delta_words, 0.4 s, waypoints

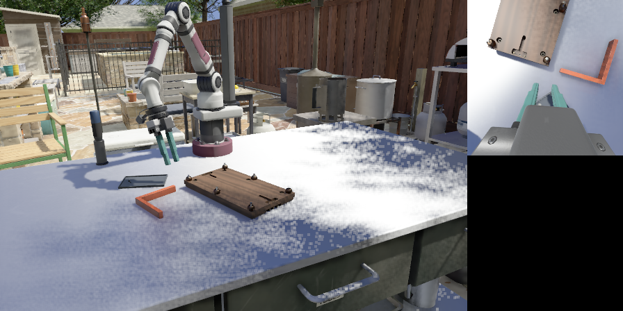R -212 360 1072, 24 96 -16, -59 1 -81, 27. Camera 444, -1 31 95, 100 3 0

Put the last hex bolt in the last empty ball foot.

R left 156 down 16 away 28 tipaway 5 cw 16 tipleft 6 open 3
